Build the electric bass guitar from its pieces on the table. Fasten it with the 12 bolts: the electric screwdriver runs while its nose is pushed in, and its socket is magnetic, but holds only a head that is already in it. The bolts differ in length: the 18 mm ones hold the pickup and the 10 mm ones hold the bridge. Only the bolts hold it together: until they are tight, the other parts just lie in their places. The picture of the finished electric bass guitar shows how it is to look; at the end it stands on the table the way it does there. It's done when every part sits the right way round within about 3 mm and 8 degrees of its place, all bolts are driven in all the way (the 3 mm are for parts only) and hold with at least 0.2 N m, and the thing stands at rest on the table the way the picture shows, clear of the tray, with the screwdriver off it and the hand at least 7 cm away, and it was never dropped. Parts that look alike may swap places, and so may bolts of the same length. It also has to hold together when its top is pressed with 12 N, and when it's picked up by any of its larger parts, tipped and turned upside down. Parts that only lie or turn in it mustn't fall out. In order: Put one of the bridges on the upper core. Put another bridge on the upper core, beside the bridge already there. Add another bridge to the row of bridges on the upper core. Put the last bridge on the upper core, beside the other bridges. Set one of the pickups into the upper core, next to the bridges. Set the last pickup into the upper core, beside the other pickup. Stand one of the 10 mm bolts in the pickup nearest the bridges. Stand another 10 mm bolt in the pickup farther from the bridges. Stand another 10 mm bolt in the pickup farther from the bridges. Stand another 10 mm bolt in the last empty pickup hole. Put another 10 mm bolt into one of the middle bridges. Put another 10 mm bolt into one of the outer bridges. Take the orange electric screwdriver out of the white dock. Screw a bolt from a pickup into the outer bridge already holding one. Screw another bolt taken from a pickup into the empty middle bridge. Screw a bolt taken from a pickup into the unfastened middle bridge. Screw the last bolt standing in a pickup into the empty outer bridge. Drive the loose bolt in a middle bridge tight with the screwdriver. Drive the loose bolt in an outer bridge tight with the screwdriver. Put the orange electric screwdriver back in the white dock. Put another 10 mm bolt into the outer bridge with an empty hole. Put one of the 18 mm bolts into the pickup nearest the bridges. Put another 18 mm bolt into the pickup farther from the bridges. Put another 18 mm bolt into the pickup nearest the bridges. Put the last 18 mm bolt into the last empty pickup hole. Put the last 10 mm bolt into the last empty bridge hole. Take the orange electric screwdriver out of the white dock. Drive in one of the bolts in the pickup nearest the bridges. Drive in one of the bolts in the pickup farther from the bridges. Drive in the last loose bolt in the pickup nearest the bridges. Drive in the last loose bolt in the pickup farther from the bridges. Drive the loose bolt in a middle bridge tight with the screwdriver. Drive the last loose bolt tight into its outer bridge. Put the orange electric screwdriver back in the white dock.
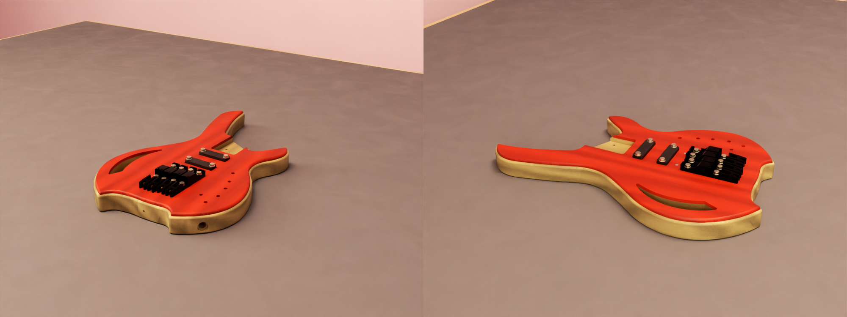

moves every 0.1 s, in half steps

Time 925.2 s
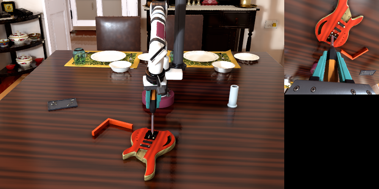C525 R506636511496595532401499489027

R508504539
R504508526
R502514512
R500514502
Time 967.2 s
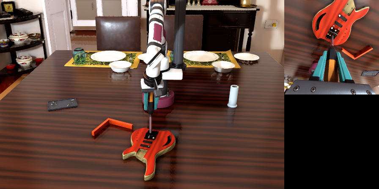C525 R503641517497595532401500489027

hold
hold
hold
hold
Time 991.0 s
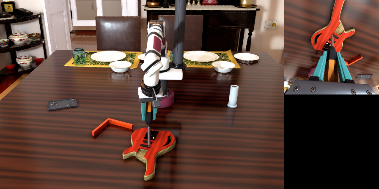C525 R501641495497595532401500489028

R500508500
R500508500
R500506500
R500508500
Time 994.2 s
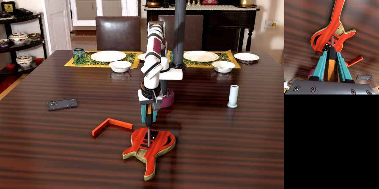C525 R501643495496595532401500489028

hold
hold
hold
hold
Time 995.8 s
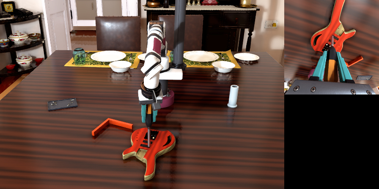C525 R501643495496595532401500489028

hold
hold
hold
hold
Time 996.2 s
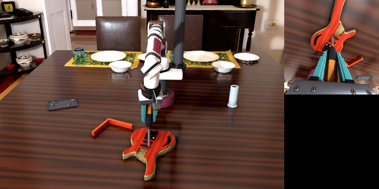C525 R501643495496595532401500489028

hold
R500496500
R500490500
R500478502
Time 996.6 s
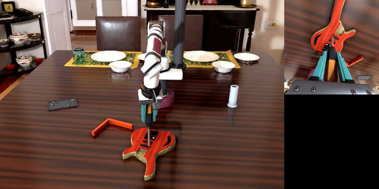C525 R501642495497595532401500489028

R501466506
R499466520
R498478545
R499490561
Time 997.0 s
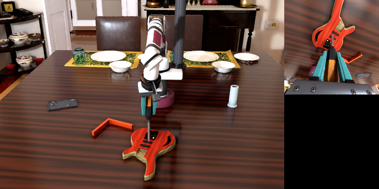C525 R501636499496595532401500489028

R499494565
R498496559
R497500553
R497502547
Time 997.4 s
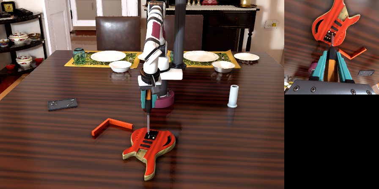C525 R501636512496595532401500489028

R498502541
R500504530
R500512516
R501516504
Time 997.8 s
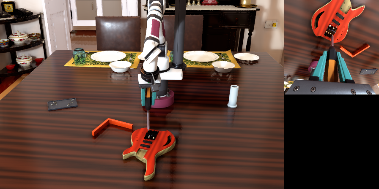C525 R501638518496595532401500489028

R500512502
R500506500
hold
hold
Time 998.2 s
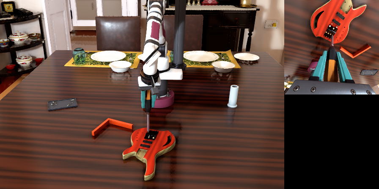C525 R501640518497595532401500489028

hold
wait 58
R502498498500500502500
hold
hold
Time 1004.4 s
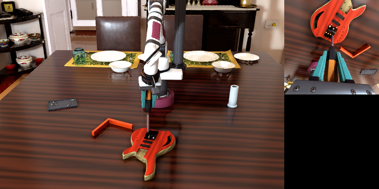C525 R501639518496595532401499489028

R500502500
R500504500
R500506500
R500506500
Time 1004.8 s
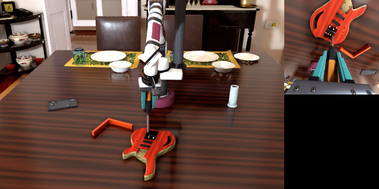C525 R501641518496595532401499489028

hold
R500500500
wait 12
R500502500
R500506500
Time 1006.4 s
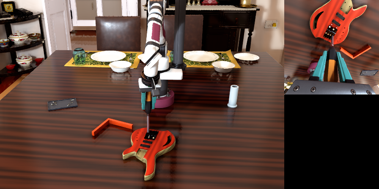C525 R501641518496595532401499489028

R500510500
R500510500
R500510500
R500508500
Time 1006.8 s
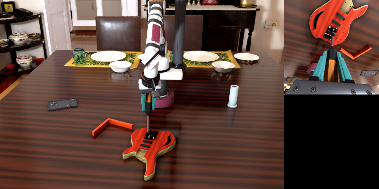C525 R501642518496594533401499489028

R500508500
hold
hold
hold
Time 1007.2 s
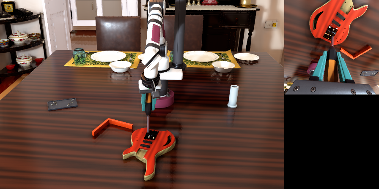C525 R501643518496594533401499489028

hold
hold
hold
hold
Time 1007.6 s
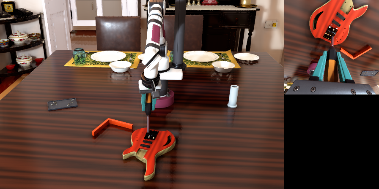C525 R501643518496594533401499489028

R500508500
hold
hold
hold
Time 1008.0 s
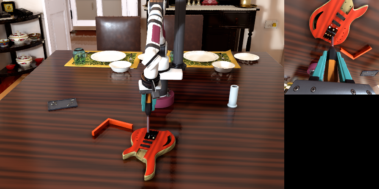C525 R501643518496594533401499489028

hold
hold
hold
hold
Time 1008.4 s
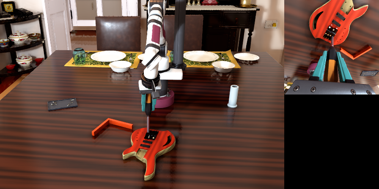C525 R501643518496594533401499489028

hold
R500506500
hold
R500508500
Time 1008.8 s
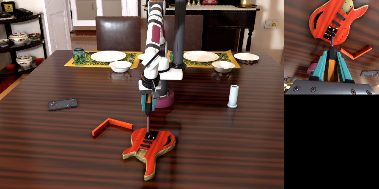C525 R501643518496594533401499489028

hold
hold
hold
hold
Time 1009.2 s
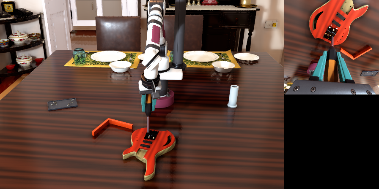C525 R501643518496594533401499489028

hold
hold
hold
R500508500
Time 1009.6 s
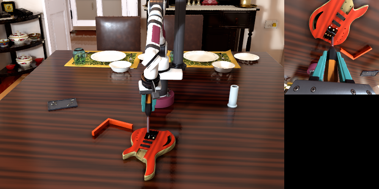C525 R501643518496594533401499489028

hold
hold
hold
hold
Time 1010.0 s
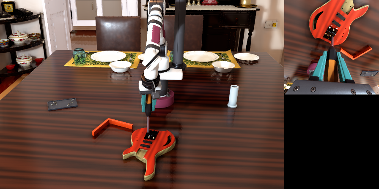C525 R501644518496594533401499489028

hold
R500508500
hold
hold
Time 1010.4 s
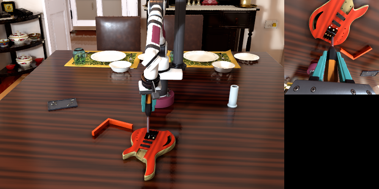C525 R501644518496594533401499489028

hold
R500510500
hold
hold
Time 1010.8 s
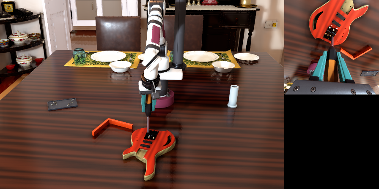C525 R501644518496594533401499489028

hold
hold
hold
hold
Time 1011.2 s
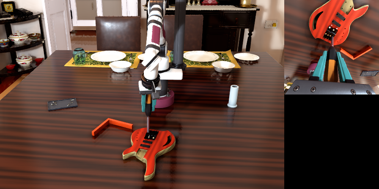C525 R501644518496594533401499489028

hold
hold
hold
hold
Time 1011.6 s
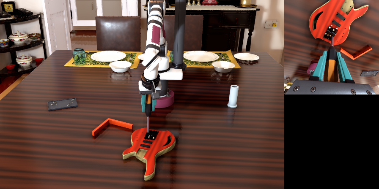C525 R501644518496594533401499489028

hold
hold
hold
hold
